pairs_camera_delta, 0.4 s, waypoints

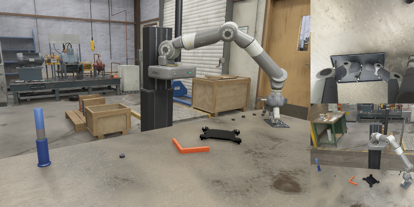R 725 113 1398, 0 97 23, 23 -22 95, 8, tips 0 -17 158, 30 125 157, 0 14 160, -30 124 157. Base. Camera 426, 0 -98 -22

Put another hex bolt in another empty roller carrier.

position x=+0 y=+0 z=+0 grip=-8 thumb thumb_x=+0 thumb_y=+6 thumb_z=+0 index index_x=+0 index_y=+0 index_z=+0 middle middle_x=+0 middle_y=-6 middle_z=+0 ring ring_x=+0 ring_y=+0 ring_z=+0
